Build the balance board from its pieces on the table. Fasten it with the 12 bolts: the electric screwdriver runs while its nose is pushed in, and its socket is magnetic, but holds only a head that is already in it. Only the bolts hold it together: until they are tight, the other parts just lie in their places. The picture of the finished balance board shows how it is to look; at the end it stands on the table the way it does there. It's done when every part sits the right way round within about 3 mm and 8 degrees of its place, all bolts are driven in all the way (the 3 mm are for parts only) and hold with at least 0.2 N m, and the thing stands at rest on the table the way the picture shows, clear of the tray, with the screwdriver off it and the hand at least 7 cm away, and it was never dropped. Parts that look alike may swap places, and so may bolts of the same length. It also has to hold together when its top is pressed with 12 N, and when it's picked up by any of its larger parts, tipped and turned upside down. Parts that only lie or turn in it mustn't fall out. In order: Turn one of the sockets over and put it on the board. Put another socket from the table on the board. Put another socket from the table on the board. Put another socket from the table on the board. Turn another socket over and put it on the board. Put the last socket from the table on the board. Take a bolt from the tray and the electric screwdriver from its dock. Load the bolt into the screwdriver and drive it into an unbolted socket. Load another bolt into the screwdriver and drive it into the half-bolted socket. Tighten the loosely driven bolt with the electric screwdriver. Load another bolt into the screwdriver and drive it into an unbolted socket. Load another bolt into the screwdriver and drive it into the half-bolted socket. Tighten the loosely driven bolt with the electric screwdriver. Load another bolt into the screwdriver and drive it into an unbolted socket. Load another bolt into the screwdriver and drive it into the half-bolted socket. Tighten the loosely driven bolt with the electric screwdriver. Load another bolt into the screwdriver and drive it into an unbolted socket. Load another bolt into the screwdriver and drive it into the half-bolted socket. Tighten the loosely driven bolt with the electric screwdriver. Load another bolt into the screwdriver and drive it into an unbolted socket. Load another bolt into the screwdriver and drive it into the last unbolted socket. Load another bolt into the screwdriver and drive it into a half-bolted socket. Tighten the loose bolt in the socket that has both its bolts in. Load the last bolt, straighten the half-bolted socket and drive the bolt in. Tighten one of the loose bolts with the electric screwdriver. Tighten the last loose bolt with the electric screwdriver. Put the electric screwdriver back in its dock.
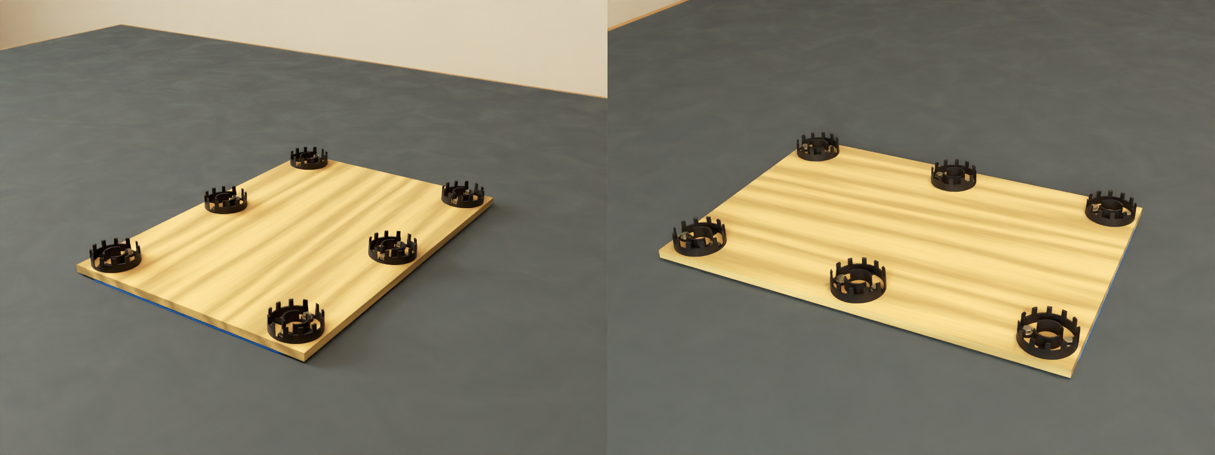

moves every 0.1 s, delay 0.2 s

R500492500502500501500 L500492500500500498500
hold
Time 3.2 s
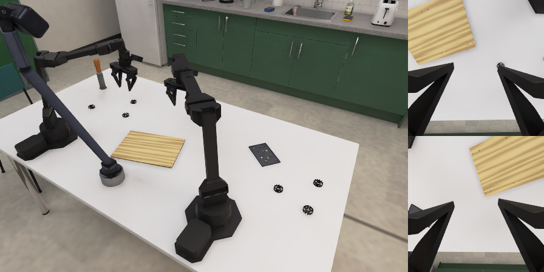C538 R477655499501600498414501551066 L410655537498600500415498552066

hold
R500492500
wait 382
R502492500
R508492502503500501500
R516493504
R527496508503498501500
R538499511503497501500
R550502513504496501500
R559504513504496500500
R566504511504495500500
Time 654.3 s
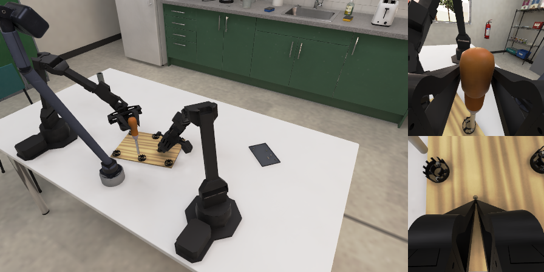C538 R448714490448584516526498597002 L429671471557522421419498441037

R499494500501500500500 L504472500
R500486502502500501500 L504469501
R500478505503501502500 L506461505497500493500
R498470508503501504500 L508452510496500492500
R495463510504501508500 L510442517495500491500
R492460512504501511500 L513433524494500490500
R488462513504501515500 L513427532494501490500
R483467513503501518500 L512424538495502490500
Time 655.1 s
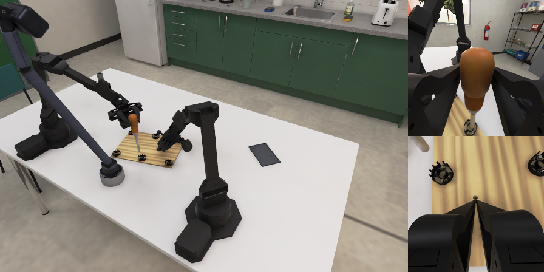C538 R447710490447584515526499597002 L431666472557520420419497441037

R479469516503502521500 L508424545497503491500
R477467521504504523500 L505425549
R478467525505506524500 L500428551500502493500
R480466528506507525500 L496431551502502494500
R484464531508508524500 L492438547504502495500
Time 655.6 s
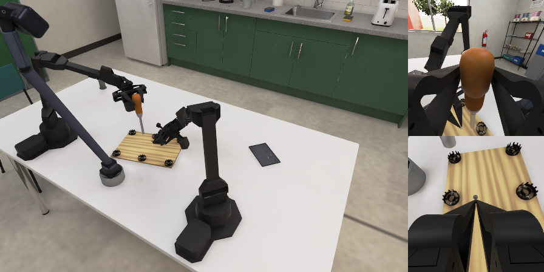C538 R441700493429568517526503596002 L436646489555514418418496444037

R488462535509510524500 L490447542505501496500
R492462538511511522500 L490462534505500497500
R494464539511512520500 L493477526504500499500
R492468537510511517500 L495489515502500499500
R488472533509510514500 L498498505501501499500
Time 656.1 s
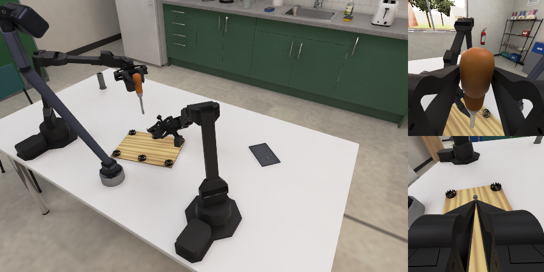C538 R435690503415542531535502594002 L435635506554519418417496444037

R485476528507507510500 L499502499
R481480521505504507500 L500502497
R481484514 L499500496
R484486510503501503500
R488488507
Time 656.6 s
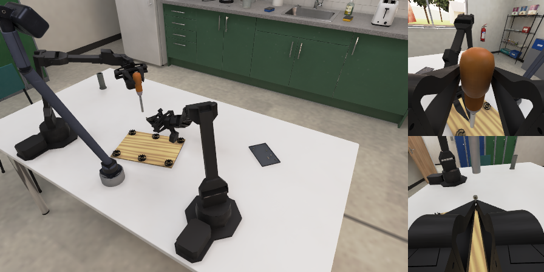C538 R431684514414528543545501589002 L434637509553522418417496445037

hold
R494489504502500502500
hold
hold
hold
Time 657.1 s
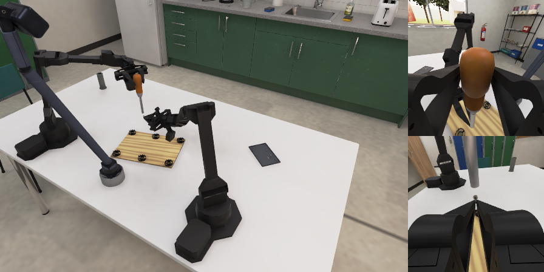C538 R429684515414527544546501589002 L434638508553522418417496445037

hold
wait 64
L500490497
L500493497
L500495497
L500498496
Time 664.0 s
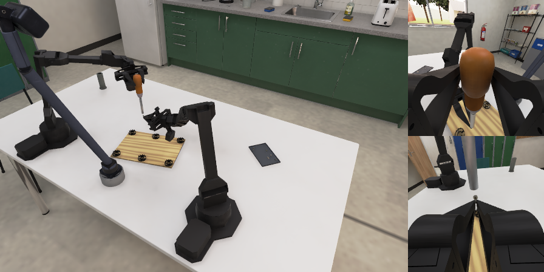C538 R429684515414527544546501589002 L434639508553522418417496445037

L500498497
L499497497
L499495498
hold
L500491499
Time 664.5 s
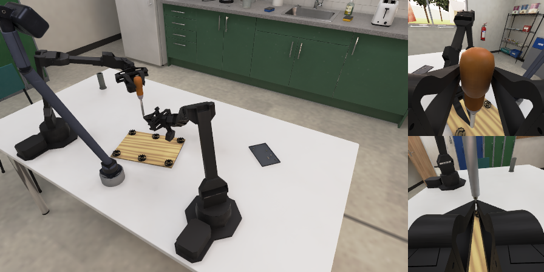C538 R429684515414527544546501589002 L434641508553522418417496445037

hold
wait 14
L499489498499498497500
L498489497500496496500
L497488497500491496500
L497486497501488495500
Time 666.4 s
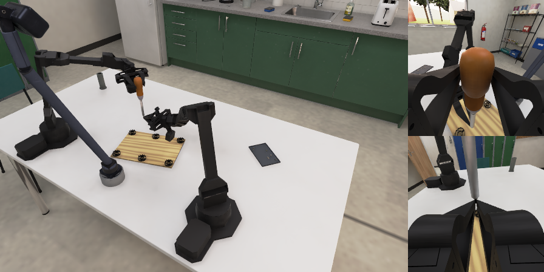C538 R429684515414527544546501589002 L434642509554522419417495444037

L498486498501484495500
L498486499501482495500
L498486500501481495500
L498485501501481495500
L497485501500485496500
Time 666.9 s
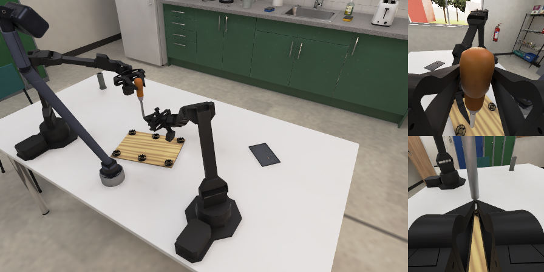C538 R429685515414528544546501589002 L435643509570522432431497428037

L497485501500489496500
L496485500500493496500
hold
hold
hold
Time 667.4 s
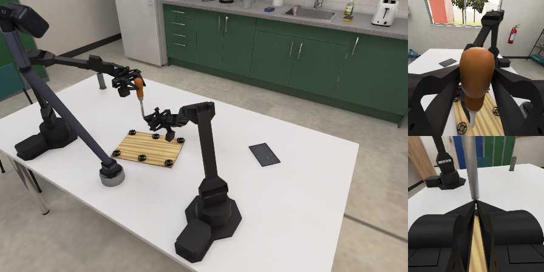C538 R429685515414527544546501589001 L435643510579522443442498418037

hold
hold
hold
hold
hold
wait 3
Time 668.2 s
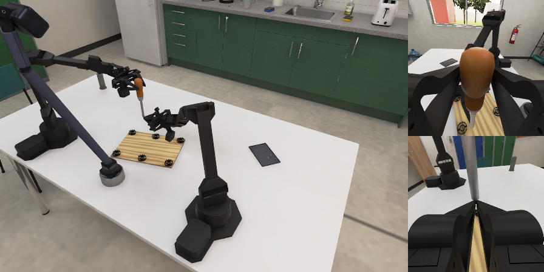C538 R428685515414527544546501589001 L435643510580522444443498418037

hold
hold
hold
hold
hold
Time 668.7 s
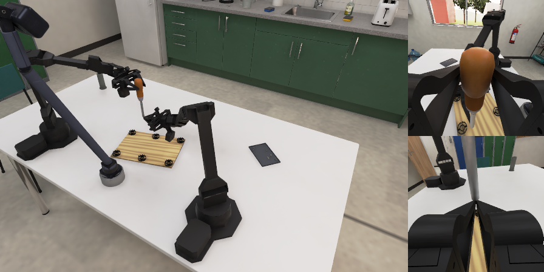C538 R428685515414527544546501589001 L435643510580522444443498418037

hold
hold
hold
hold
hold
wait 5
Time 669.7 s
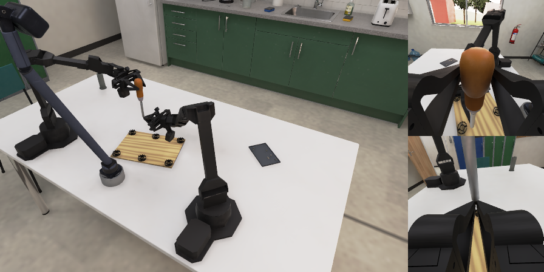C538 R428684515414527544546501589001 L435643510580522444443498418037

hold
hold
hold
hold
hold
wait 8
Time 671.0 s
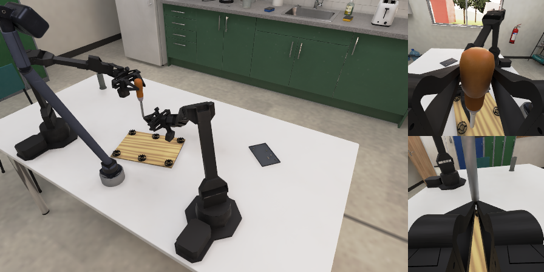C538 R428684515414527544546501589001 L435643510580522444443498418037

hold
hold
hold
hold
hold
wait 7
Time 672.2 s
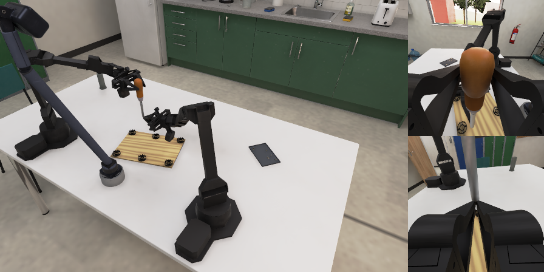C538 R428684515414527544546501589001 L435643510580522444443498418037

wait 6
R499487502502500502515
hold
hold
hold
hold
hold
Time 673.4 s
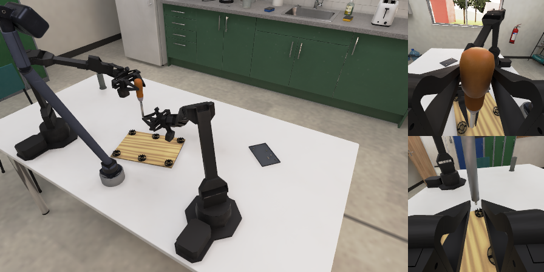C538 R428684515414527544546501589016 L435643510580522444443498418037

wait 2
R501486501
R506484500503500502500
R512484498504500501500
R520485496
R526485495506500500500 L496484497500501496500
R529485495508498498500 L493485493500502496500
R530485497512497496500 L489489488501505496500
R529483502516495494500 L483495481501509496500
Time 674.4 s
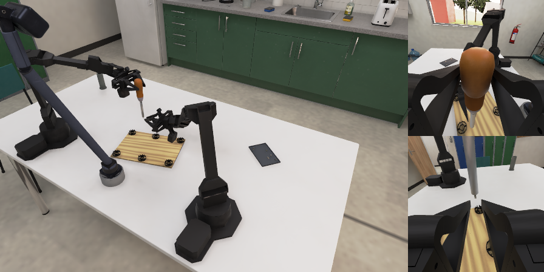C538 R432685514414528543545500589016 L435643510580522444443498418037

R528485506518493491503 L475501473502513497500
R526491508519492489500 L468507466501516498500
R526493510519491488496 L460512461501519498500
R526492512520491487500 L453515458501521498500
R527492513520490486500 L448516457500522498500
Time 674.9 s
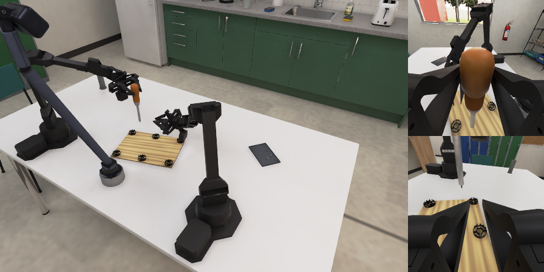C538 R443687513414531541537483591019 L430648504573524436434499425037

R529494514521490486500 L445514458499522497500
R529495513520490486500 L446513462497521497500
R529497513520490486500 L449514468496519497500
R529498512519490485500 L457516475496515498500
R530498512519489485503 L465517480496512499500
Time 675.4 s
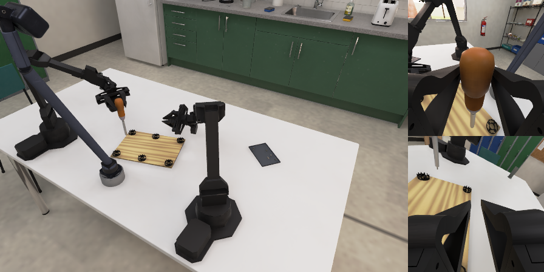C538 R454688516416539538517453587015 L409661488549525417414498448037

R532499511518489484500 L475516485496508499500
R534499511518489484495 L484514489497505499500
R536500510517489484500 L491511492
R538500510517488484500 L496506495
R540500509517488483500 L498502496
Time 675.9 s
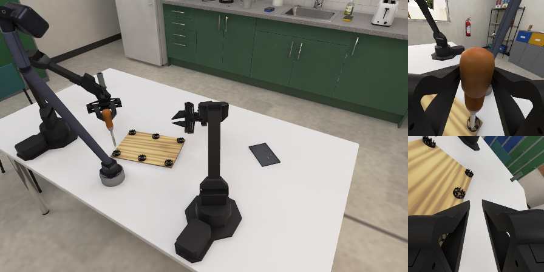C538 R465690519420548535494435576015 L398669482538523410408496460037

R542500509516488483500 L500499497
R543500509516488482500
R545500509515488482500
R546501508514487482503
R548502508513487482500
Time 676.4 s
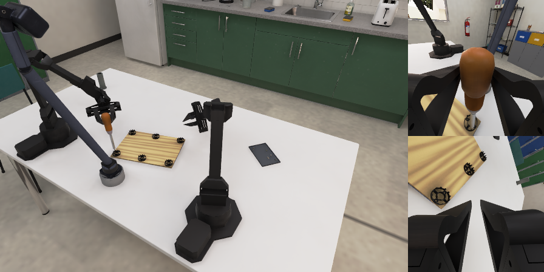C538 R480694520426559532467427559013 L397672481537523410408496461037

R550503506513487482500
R551504504512486481495
R552504501511486481500
R553502500510486481500
R555501498509486480500
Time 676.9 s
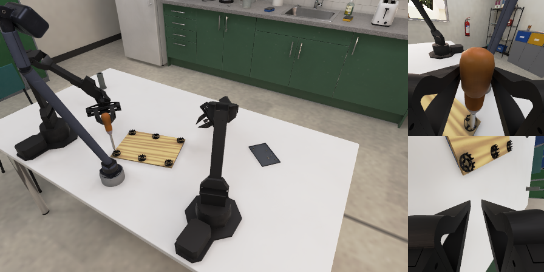C538 R499698521438573529437432537011 L397672481537523410408496461037

R557499497509486480500
R559499495508485480500
R561498494507485480500
R563498493505485480503
R565497492504485480500
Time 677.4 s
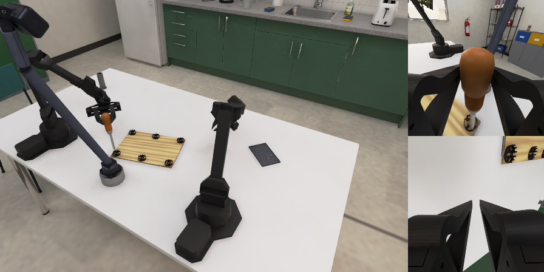C538 R517701518452584526418447519011 L397672481537523410408496461037

R566496490503485479496
R568495488502485479500
R570494486501485479500
R571492484499485480500
R572491482498485480500
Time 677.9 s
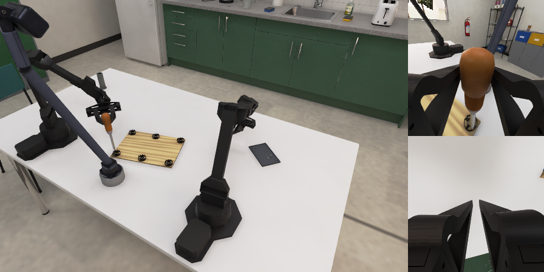C538 R541703513470593520405470498010 L397672481537523410408496461037

R571491479496485480500
R567493478496486481500
R562495478495487483500
R552501480496489486500
R540509482496492490500
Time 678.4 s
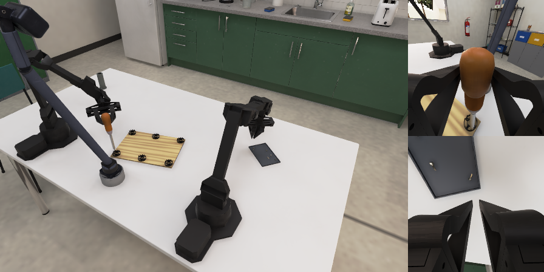C538 R569704503494599509403496476010 L397672481537523410408495461037

R527514487497495493500
R516517492
R508516496
R504512499
R503506500501499499500
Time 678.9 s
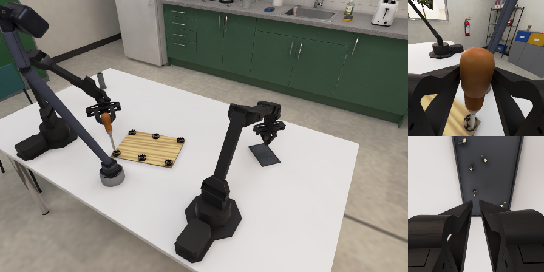C538 R581709497503600503405504468010 L397672481537523410408495461037

R503501500
hold
hold
hold
hold
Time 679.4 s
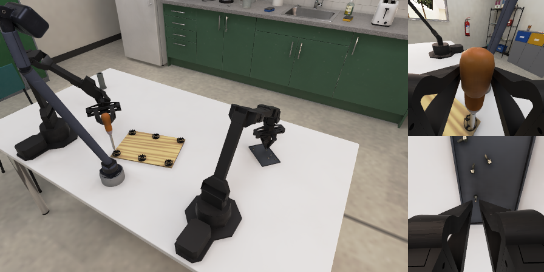C538 R581713497504600503406504467010 L397672481537523410408495461037

hold
hold
hold
hold
hold
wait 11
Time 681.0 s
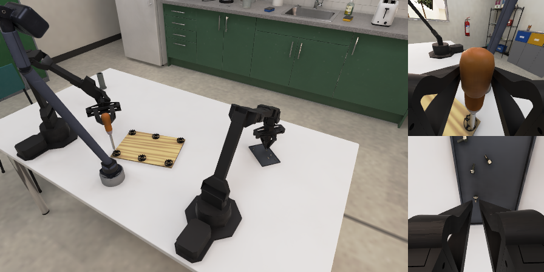C538 R581713497504600503406504467010 L397673481537523410408495461037

hold
hold
hold
hold
hold
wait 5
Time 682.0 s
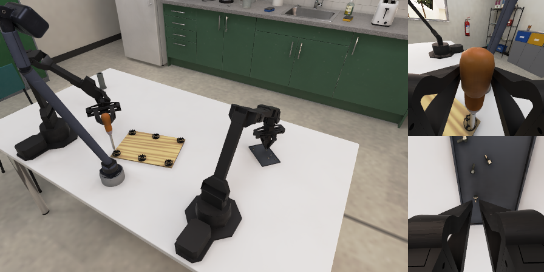C538 R581713497504600503406504467010 L397673481537523410408495461037

hold
hold
hold
hold
hold
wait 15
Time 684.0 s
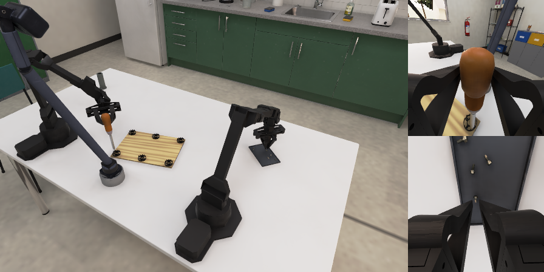C538 R581713496504600503406504467010 L396673481537523410408495461037

hold
hold
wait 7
L501495498
L501497496
L500499495
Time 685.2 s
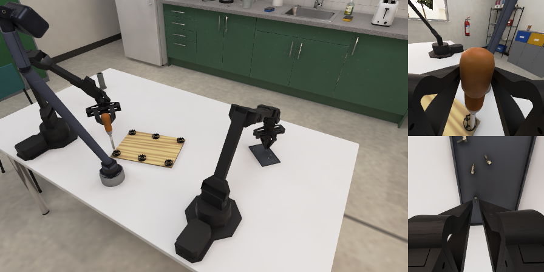C538 R581713496504600503406504467010 L396673481537523410408495461037

L498501494
R501498503 L498502494
R499502505 L498502495
R498503505 L499501496
R498503504 L500500497
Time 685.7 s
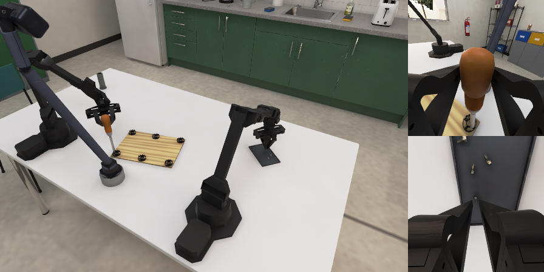C538 R581713496504600503406504467010 L396674479537523410408496461037

R498501504 L501499498
L501498499
R500498503
L500497499
R500497503
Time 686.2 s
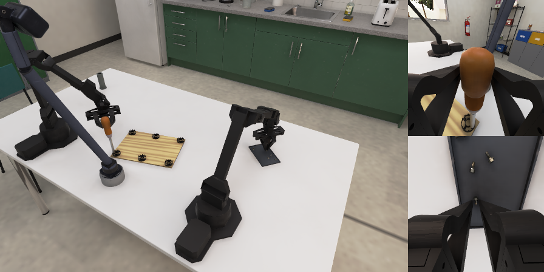C538 R581715497504600503406504467010 L396676479537523410408496461037

hold
L501495499
hold
hold
hold
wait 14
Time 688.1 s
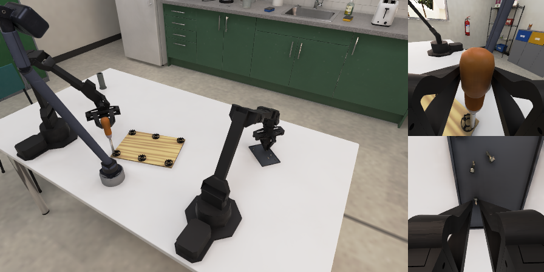C538 R581716497504600503406504467010 L395677479537523410408496461037

R500496503501500499490
hold
R499496503 L502496499
hold
L502497499
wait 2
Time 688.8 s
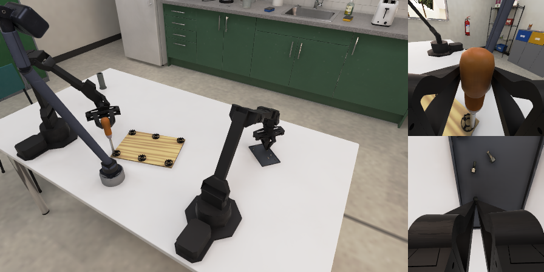C538 R581716497504600503406505467002 L395677479537523410408496461037

L501496500
hold
hold
hold
hold
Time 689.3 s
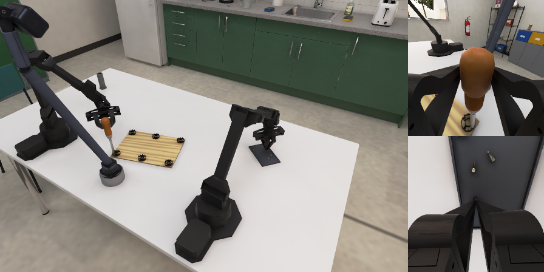C538 R581716497504600503406505467002 L395677479537523410408495461037

hold
L501496500
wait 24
R499493504501500499500
R500482506503500498500 L500498500
R501471509504500497500 L499499500500500499500
R500463510505501497500 L499502500
R498455513506502497500 L499505500501500500500
